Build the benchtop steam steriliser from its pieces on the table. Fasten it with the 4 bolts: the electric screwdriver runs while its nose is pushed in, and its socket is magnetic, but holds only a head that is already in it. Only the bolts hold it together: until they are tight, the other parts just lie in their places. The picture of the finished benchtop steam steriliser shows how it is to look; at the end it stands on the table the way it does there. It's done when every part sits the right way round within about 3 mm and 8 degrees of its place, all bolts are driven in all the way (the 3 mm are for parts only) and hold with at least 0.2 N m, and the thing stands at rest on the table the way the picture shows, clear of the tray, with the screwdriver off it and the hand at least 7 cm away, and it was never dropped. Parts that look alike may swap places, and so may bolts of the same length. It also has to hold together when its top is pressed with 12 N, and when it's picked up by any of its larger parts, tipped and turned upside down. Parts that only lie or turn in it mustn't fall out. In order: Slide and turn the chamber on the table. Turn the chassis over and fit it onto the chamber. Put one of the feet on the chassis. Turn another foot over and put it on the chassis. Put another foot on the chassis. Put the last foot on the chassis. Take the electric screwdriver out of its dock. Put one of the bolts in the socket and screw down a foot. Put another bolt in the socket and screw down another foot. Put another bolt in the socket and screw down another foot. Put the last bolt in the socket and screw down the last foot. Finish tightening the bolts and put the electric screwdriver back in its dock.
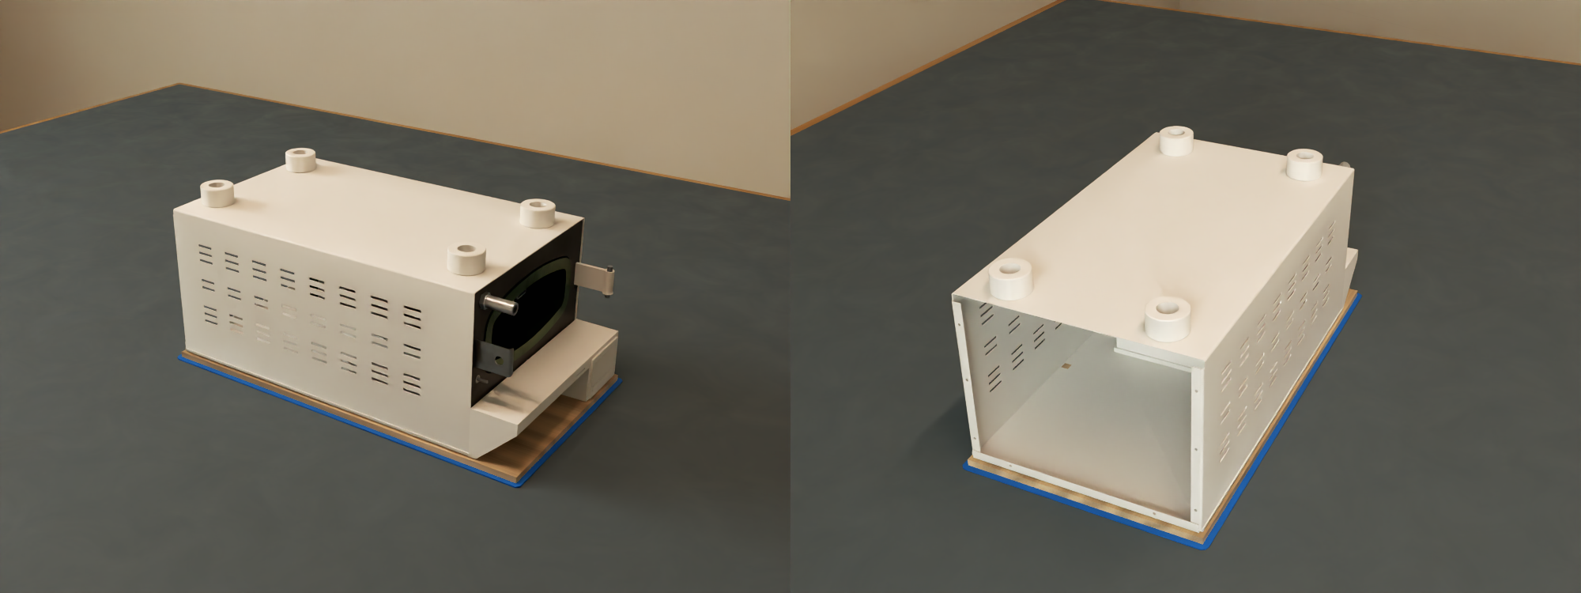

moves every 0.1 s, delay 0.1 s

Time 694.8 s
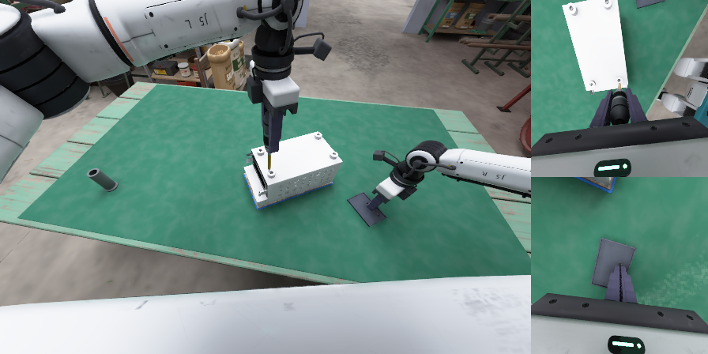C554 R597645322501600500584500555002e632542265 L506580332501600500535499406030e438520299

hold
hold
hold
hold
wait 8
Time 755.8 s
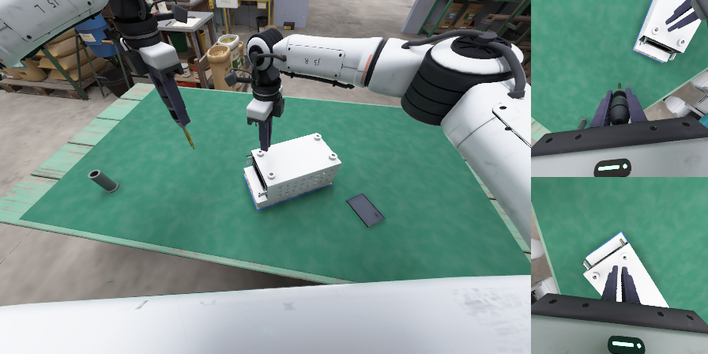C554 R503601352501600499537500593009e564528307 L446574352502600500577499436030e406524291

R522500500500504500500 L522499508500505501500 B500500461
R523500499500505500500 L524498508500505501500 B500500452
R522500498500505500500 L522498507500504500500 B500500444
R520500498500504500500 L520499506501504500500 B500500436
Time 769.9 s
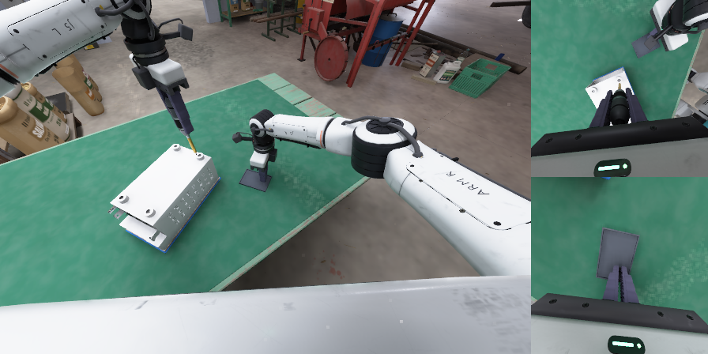C554 R500646353500600499529501596006e550553304 L445581351501600500577499436030e403527290

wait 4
R501500500500500500515
R501500500500500500505
hold
hold
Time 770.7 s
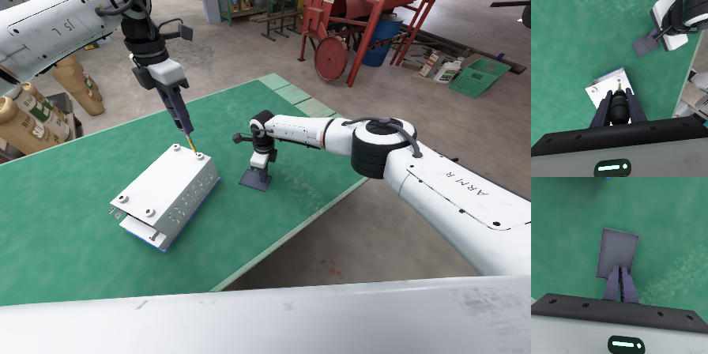C554 R500646353500600499529501596019e551553304 L445581351501600500577499436030e403527290

hold
hold
hold
hold
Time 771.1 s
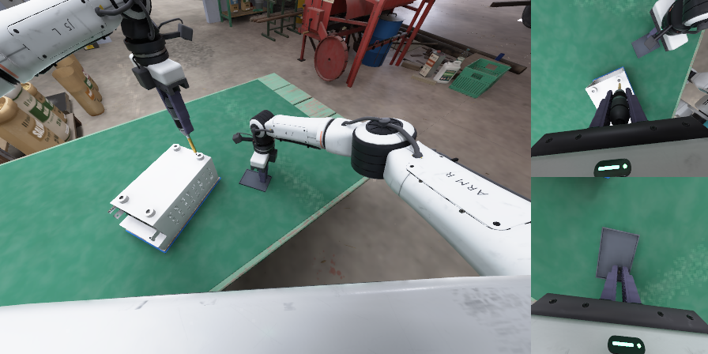C554 R500646353500600499529501596011e551553304 L445581351501600500577499436030e403527290

hold
hold
hold
hold
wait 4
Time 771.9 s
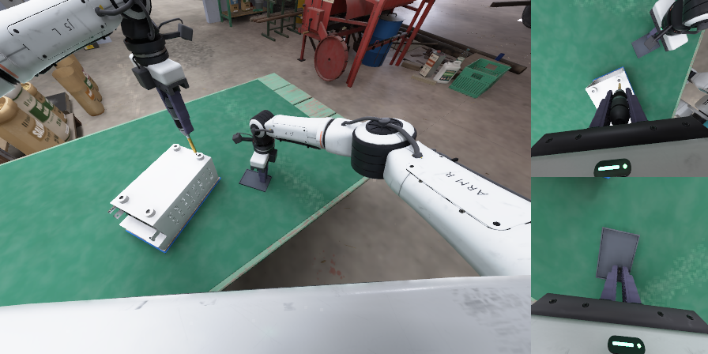C554 R500646353500600499529501596011e551553304 L445581351501600500577499436030e403527290

hold
hold
R500498500
R501490500
R504483499501500500503
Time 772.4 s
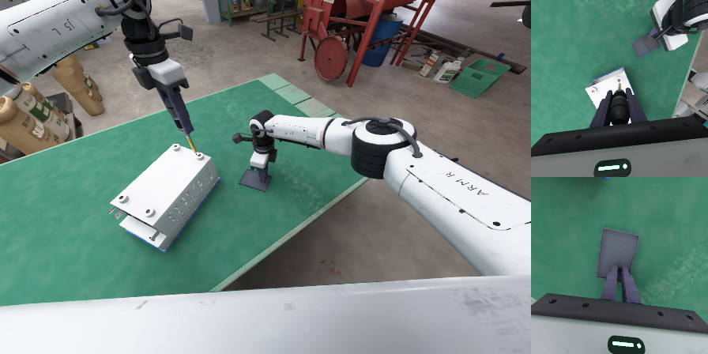C554 R500646352500600499529501596011e552552304 L445581351501600500577499436030e403527289

R506483498
R507487498
R504493498
R501498499500500500495
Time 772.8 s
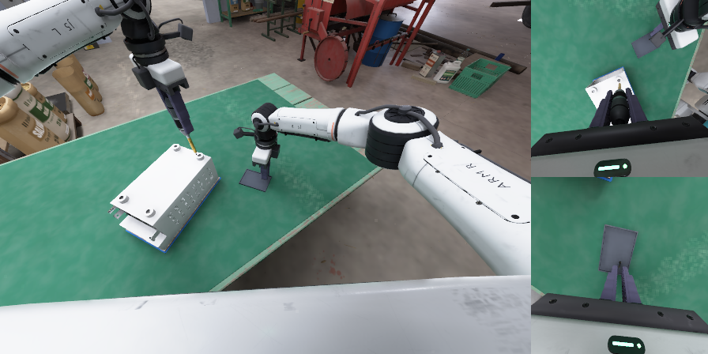C554 R502639352500600500529499596014e557548306 L445581351501600500577499436030e403527290

hold
hold
hold
hold
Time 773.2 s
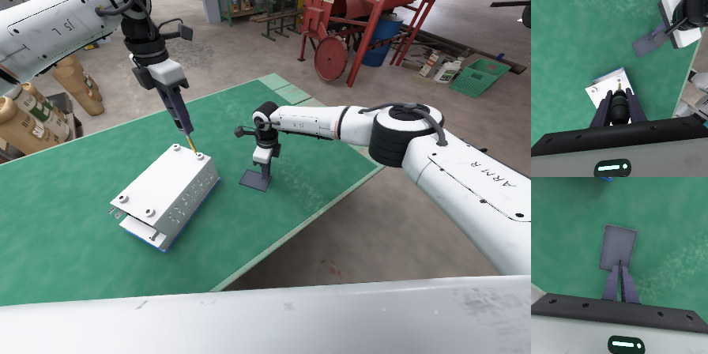C554 R502639352500600500529499596008e557548306 L445581351501600500577499436030e403527290

hold
hold
hold
hold
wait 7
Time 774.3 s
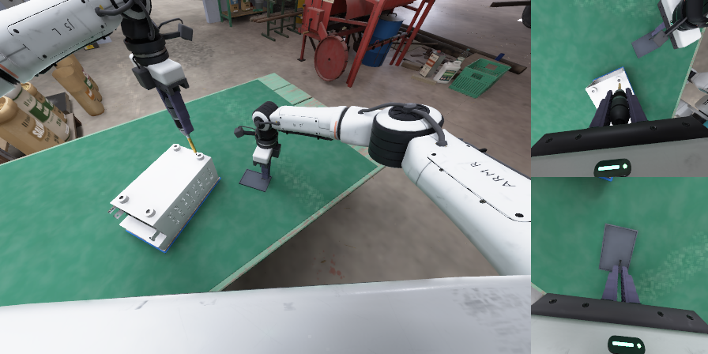C554 R502639352500600500529500596008e557548306 L445581351501600500577499436030e403527290

hold
hold
hold
hold
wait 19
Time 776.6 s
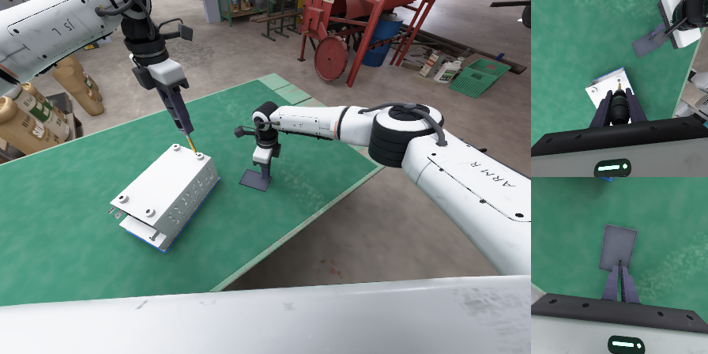C554 R502639352500600500529499596008e557548306 L445581351501600500577499436030e403527290

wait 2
R500501500
R500503500
R500505500
R500505500499501499500
R500505500
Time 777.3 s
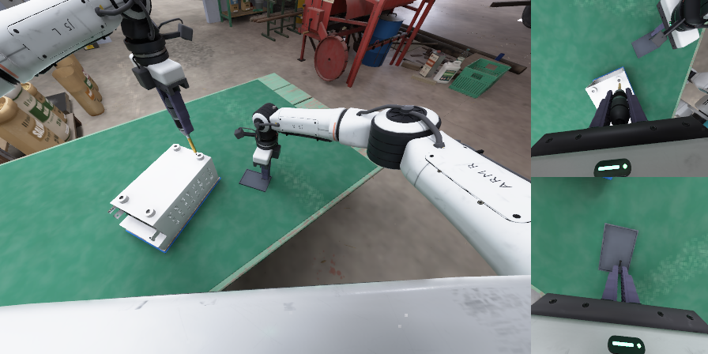C554 R502641352501600500530500595008e556550306 L445581351501600500577499436030e403527290

R500505500
R501505500
R500505500
R500505500
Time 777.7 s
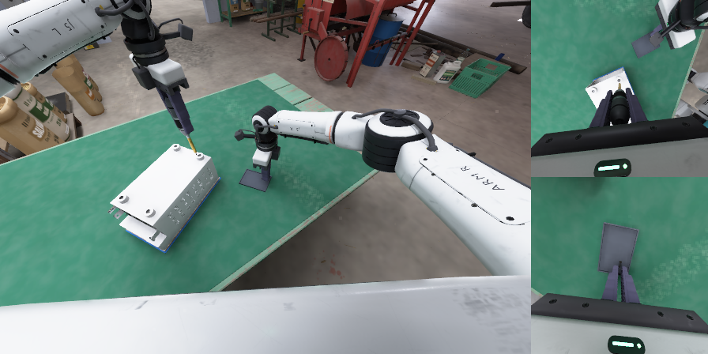C554 R502643352501600499530500595008e555551305 L445581351501600500577499436030e403527290

R500504500
R500504500
R500504500
R500504500
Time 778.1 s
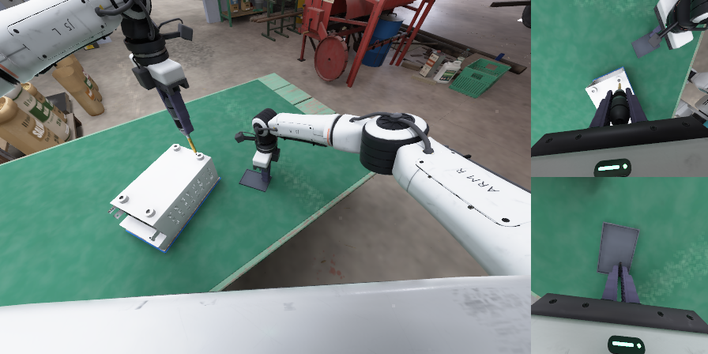C554 R502645352501600499530500595008e554552305 L445581351501600500577499436030e403527290

R500503500
R500502500
R500502500
hold
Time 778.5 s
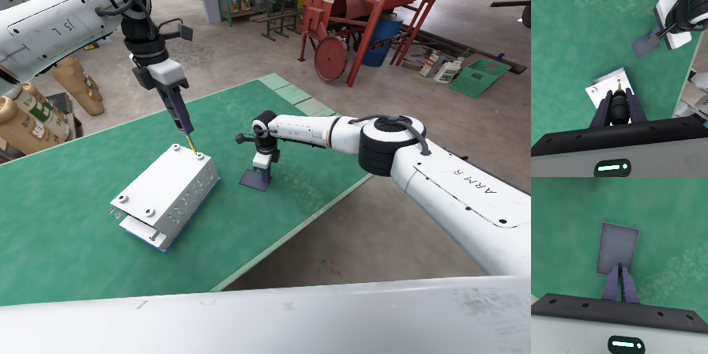C554 R502646352501600499530500595008e554553305 L445581351501600500577499436030e403527290

R500502499
R499502499
R499503500
R499504500
R500500500
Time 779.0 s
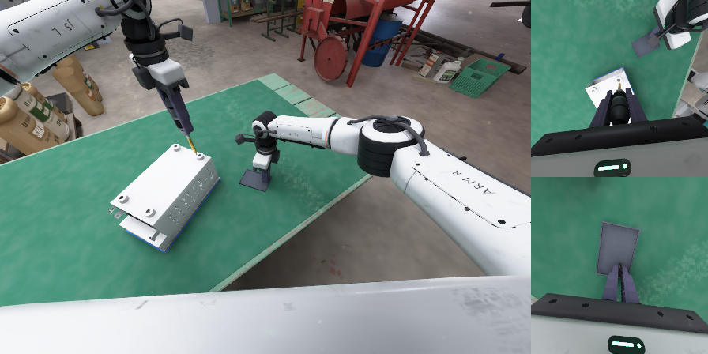C554 R502646352501600500530500595008e553553305 L445581351501600500577499436030e403527290

hold
hold
hold
hold
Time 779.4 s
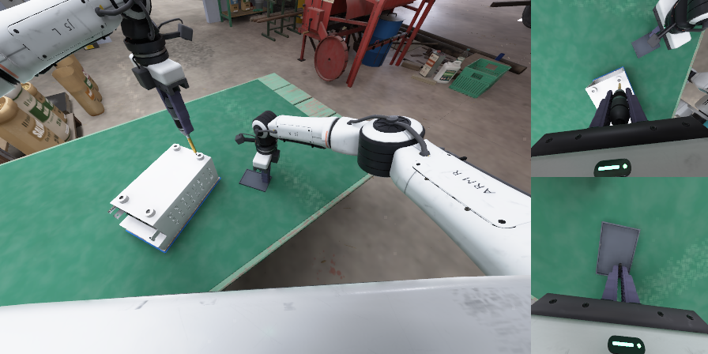C554 R502646352501600500530500595008e553553305 L445581351501600500577499436030e403527290

hold
hold
hold
R500500499
R500501499
R500501499
R500501499500500500492
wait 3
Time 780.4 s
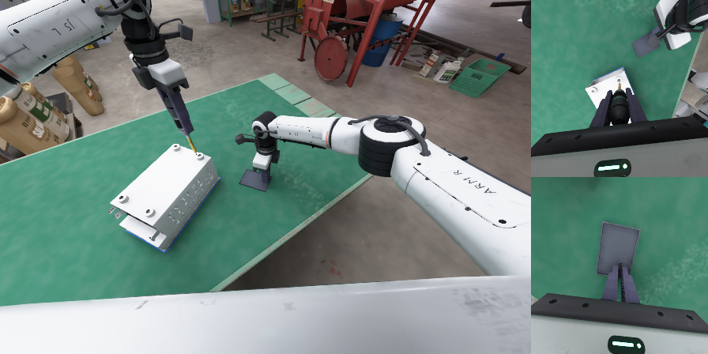C554 R502646352501600500530500595008e554553305 L445581351501600500577499436030e403527290

hold
hold
hold
hold
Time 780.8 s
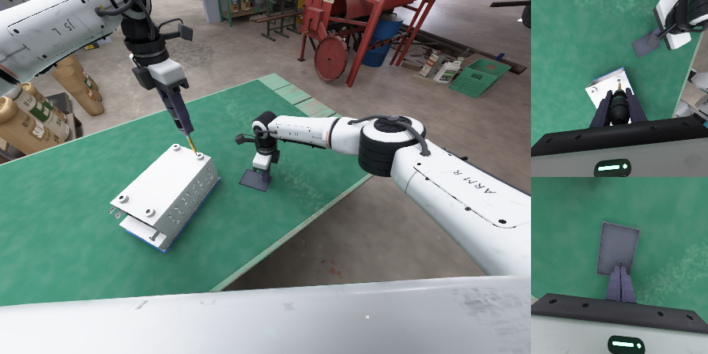C554 R502646352501600500530500595001e554553305 L445581351501600500577499436030e403527290

hold
hold
hold
hold
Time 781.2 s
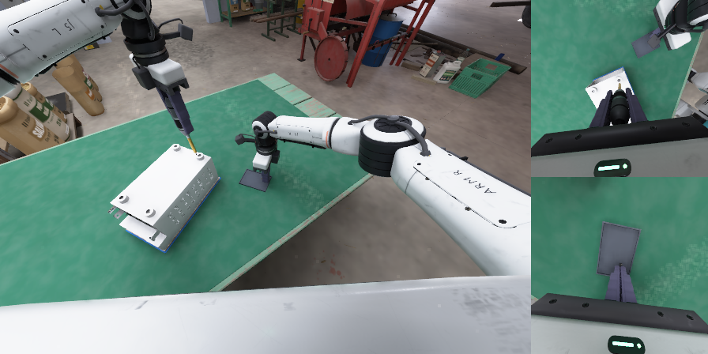C554 R502646352501600500530500595002e554553305 L445581351501600500577499436030e403527290

hold
hold
hold
hold
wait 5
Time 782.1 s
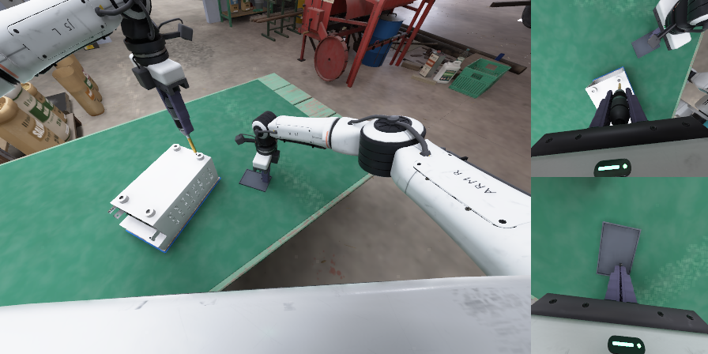C554 R502646352501600500530500595002e554553305 L445581351501600500577499436030e403527290

hold
hold
hold
hold
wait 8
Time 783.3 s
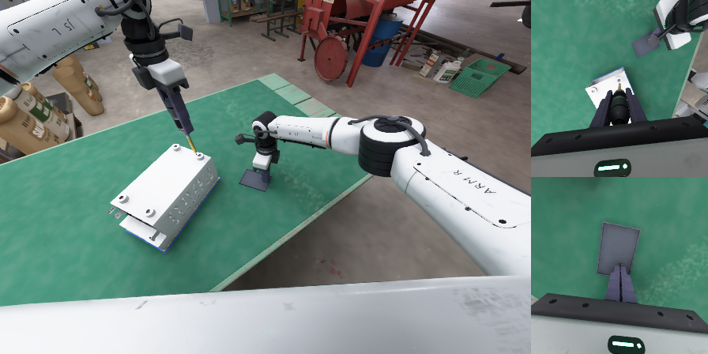C554 R502646352501600500530500595002e554553305 L445581351501600500577499436030e403527290

hold
hold
hold
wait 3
L499501499503500498500
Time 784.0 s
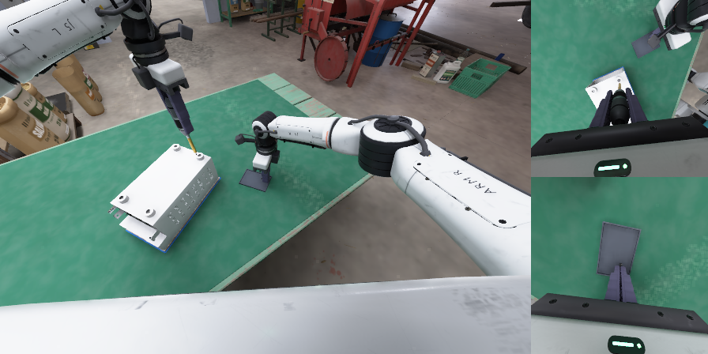C554 R502646352501600500530500595002e554553305 L445581351501600500577499436030e403527290

L496503496507500494500
L493505493510500491500
L493506492511500490500
L495506493510500492500
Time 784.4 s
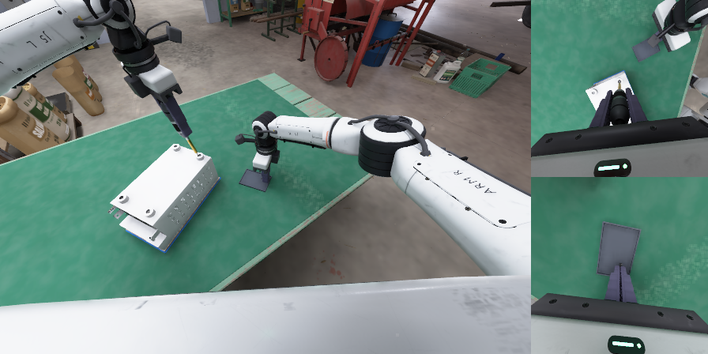C554 R502646352501600500530500595002e554553305 L443583349511599512577500436030e390531280

L497506495507500494500
L498505497504500496500
hold
L500500500
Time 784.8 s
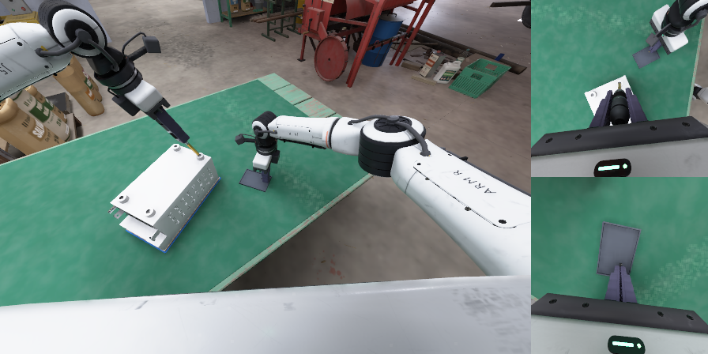C554 R502646352501600500530500595002e554553305 L442586347519596522577500436030e384534274

hold
hold
hold
hold
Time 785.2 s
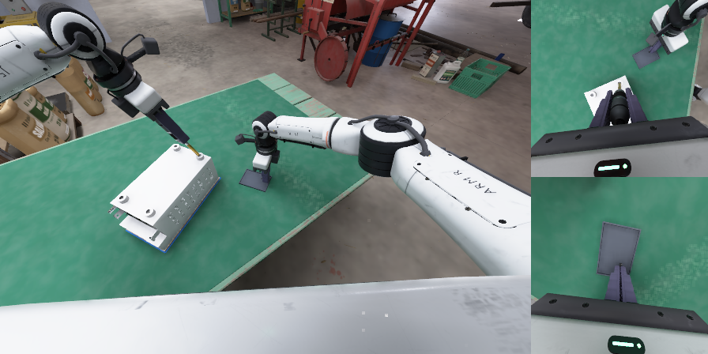C554 R502646352501600500530500595002e554553305 L442586347519596522577500436030e384534274

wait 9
L500501501
L500502501
L500502501
hold
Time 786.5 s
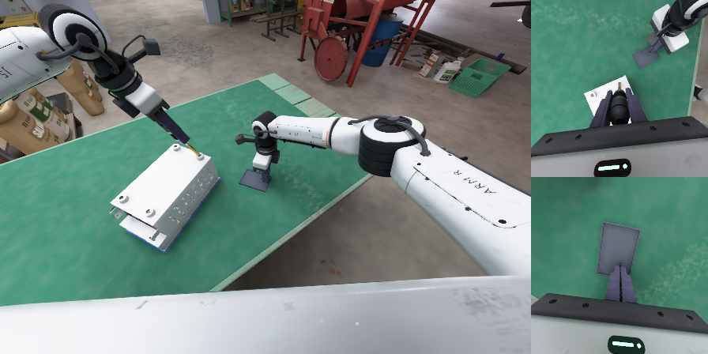C554 R502646352501600500530500595002e554553305 L442586348519596522577499436030e384534274

L500502500
hold
L499503499
R500500500 L500500500
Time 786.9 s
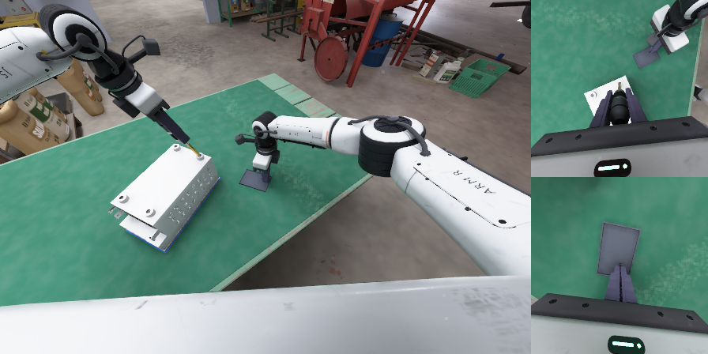C554 R502646352501600500530500595002e554553305 L442586348519596522577500436030e384535274

L500501501
hold
hold
hold
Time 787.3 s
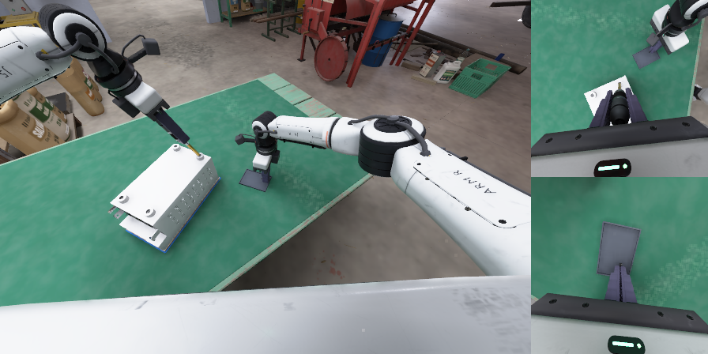C554 R502646352501600500530500595002e554553305 L442586348519596522577499436030e384534274

hold
hold
hold
hold
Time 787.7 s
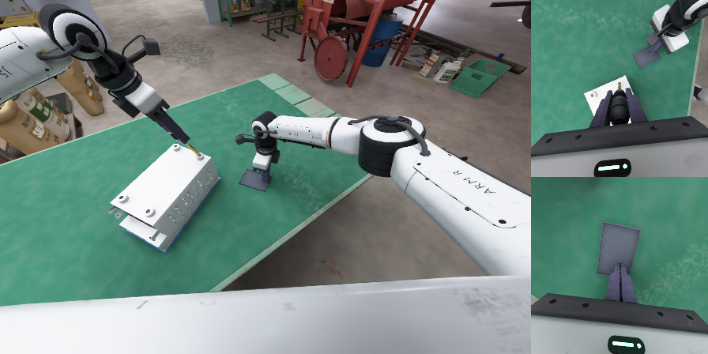C554 R502646352501600500530500595002e554553305 L442586348519596522577499436030e384534274

hold
hold
hold
hold
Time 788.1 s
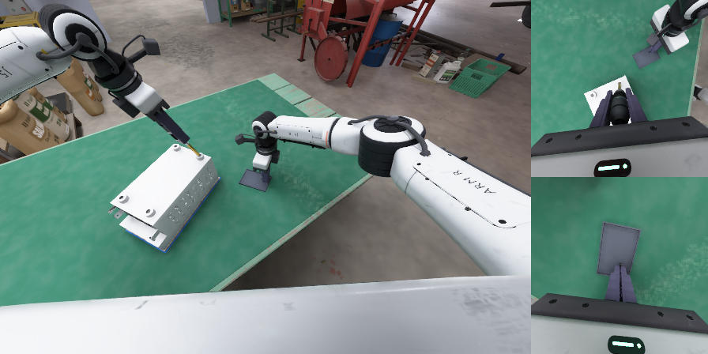C554 R502646352501600500530500595002e554553305 L442586348519596522577499436030e384534274

hold
hold
hold
hold
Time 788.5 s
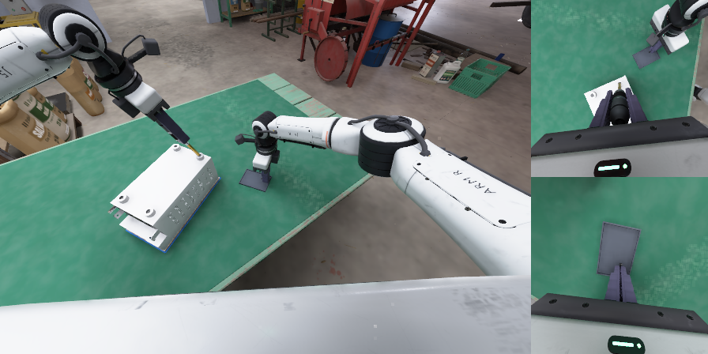C554 R502646352501600500530500595002e554553305 L442586348519596522577499436030e384534274

hold
hold
hold
hold
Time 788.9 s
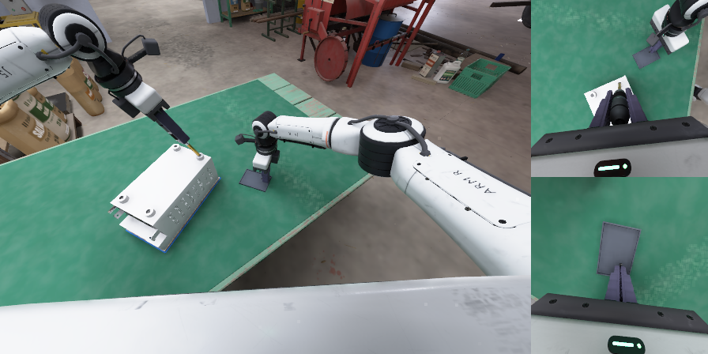C554 R502646352501600500530500595002e554553305 L442586348519596522577499436030e384534274

hold
hold
hold
hold
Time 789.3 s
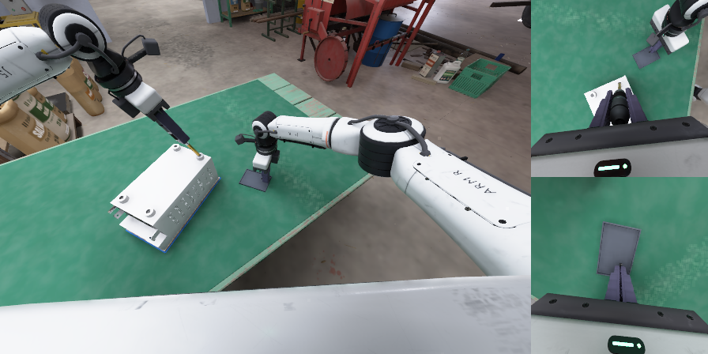C554 R502646352501600500530500595002e554553305 L442586348519596522577499436030e384534274

hold
hold
hold
hold
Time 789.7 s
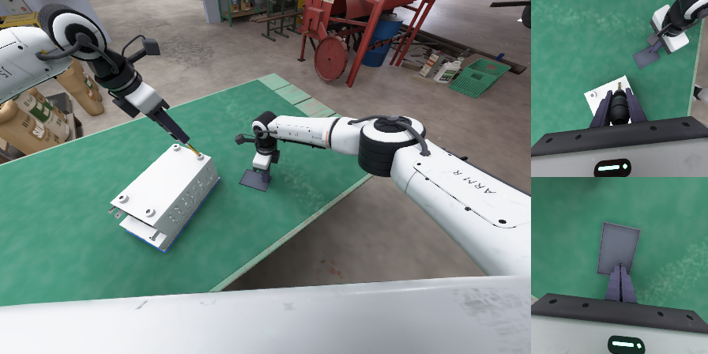C554 R502646352501600500530500595002e554553305 L442586348519596522577499436030e384534274

hold
hold
hold
hold
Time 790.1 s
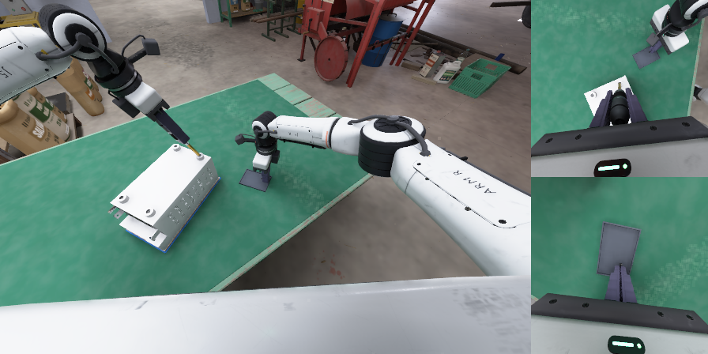C554 R502646352501600500530500595002e554553305 L442586348519596522577499436030e384534274

hold
hold
hold
hold
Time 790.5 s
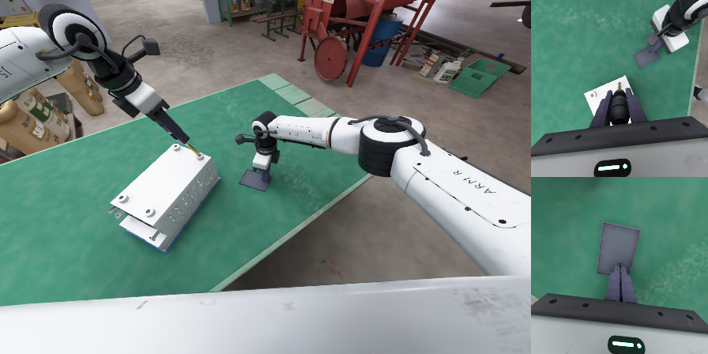C554 R502646352501600500530500595002e554553305 L442586348519596522577499436030e384534274

hold
hold
hold
hold
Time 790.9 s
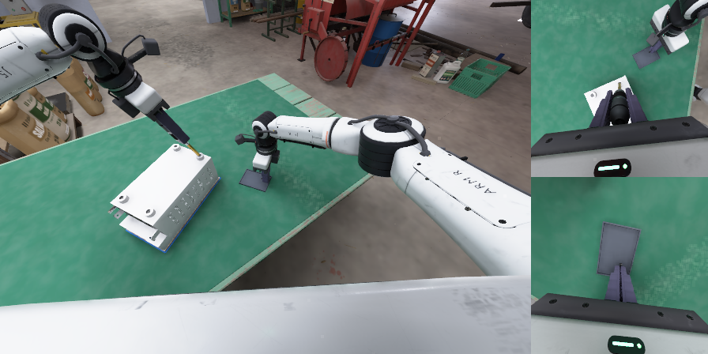C554 R502646352501600500530500595002e554553305 L442586348519596522577499436030e384534274

hold
hold
hold
hold
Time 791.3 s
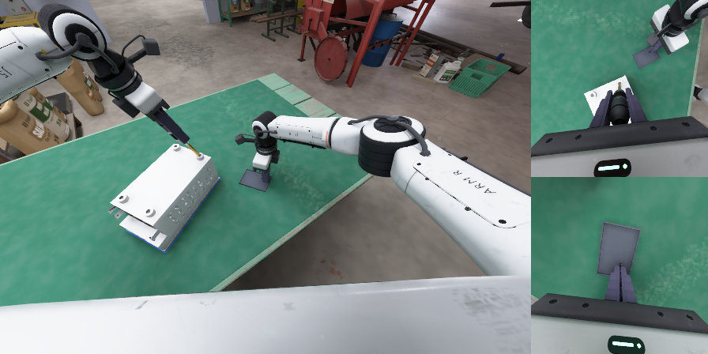C554 R502646352501600500530500595002e554553305 L442586348519596522577499436030e384534274

hold
hold
hold
hold
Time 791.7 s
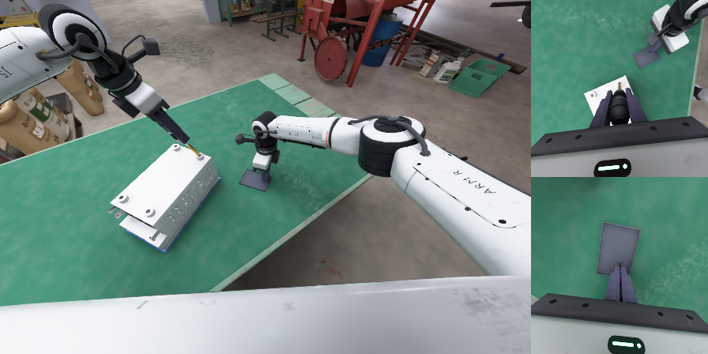C554 R502646352501600500530500595002e554553305 L442586348519596522577499436030e384534274

hold
hold
hold
hold
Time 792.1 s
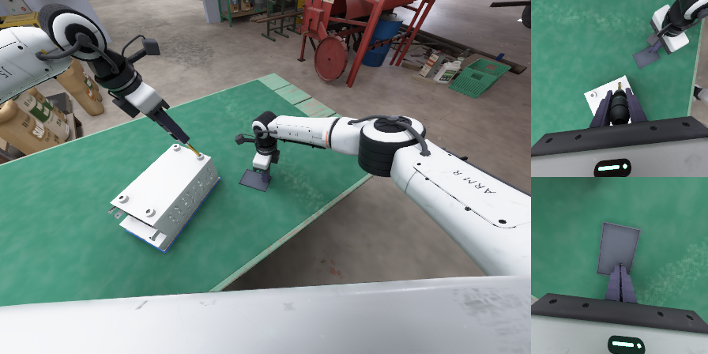C554 R502646352501600500530500595002e554553305 L442586348519596522577499436030e384534274

hold
hold
hold
hold
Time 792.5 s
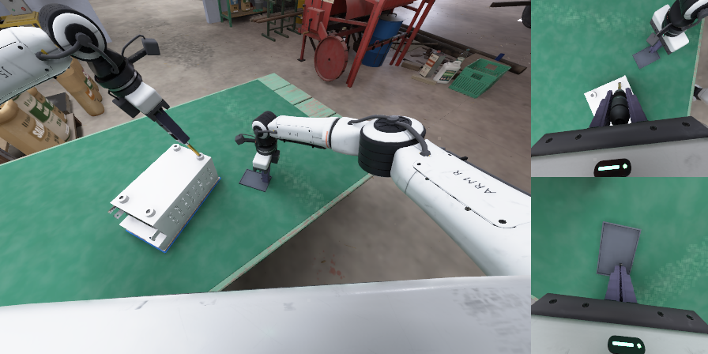C554 R502646352501600500530500595002e554553305 L442586348519596522577499436030e384534274

hold
hold
hold
hold
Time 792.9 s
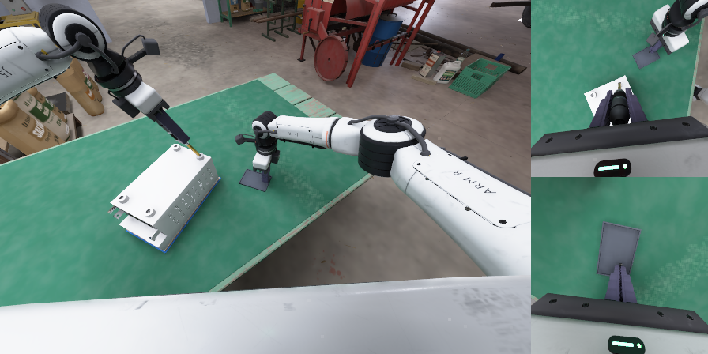C554 R502646352501600500530500595002e554553305 L442586348519596522577499436030e384534274

hold
hold
hold
hold
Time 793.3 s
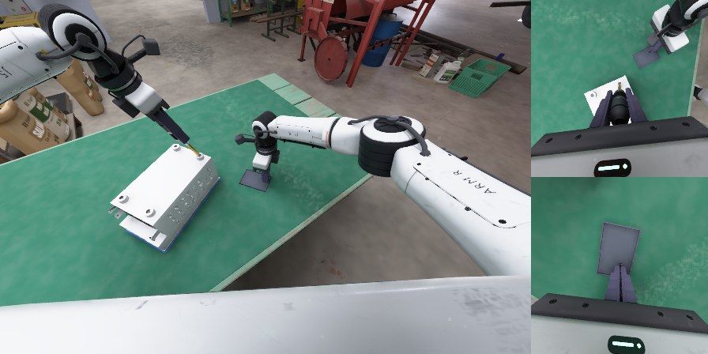C554 R502646352501600500530500595002e554553305 L442586348519596522577499436030e384534274

hold
hold
hold
hold
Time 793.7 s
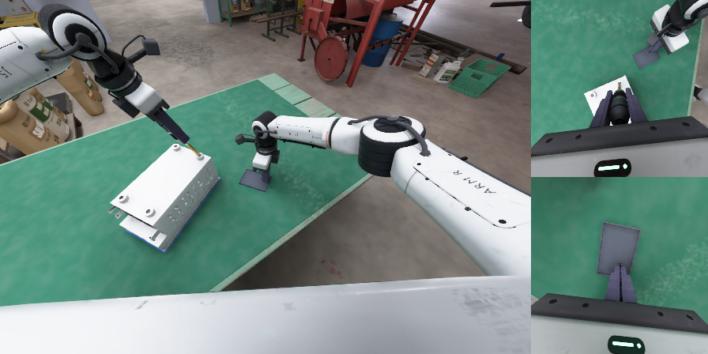C554 R502646352501600500530500595002e554553305 L442586348519596522577499436030e384534274

hold
hold
hold
hold
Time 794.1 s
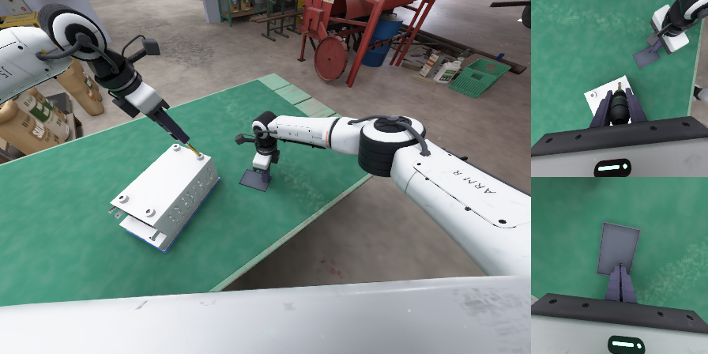C554 R502646352501600500530500595002e554553305 L442586348519596522577499436030e384534274

hold
hold
hold
hold
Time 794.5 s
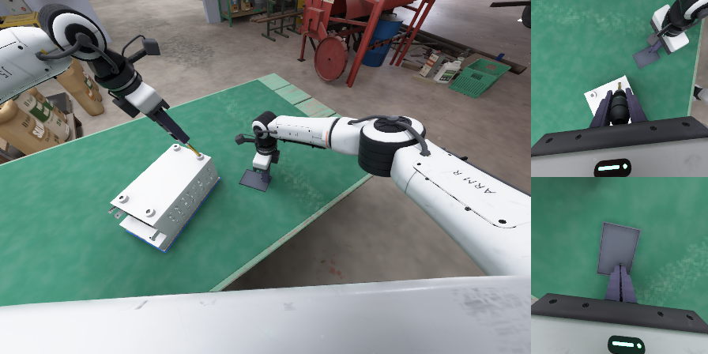C554 R502646352501600500530500595002e554553305 L442586348519596522577499436030e384534274

hold
hold
hold
hold
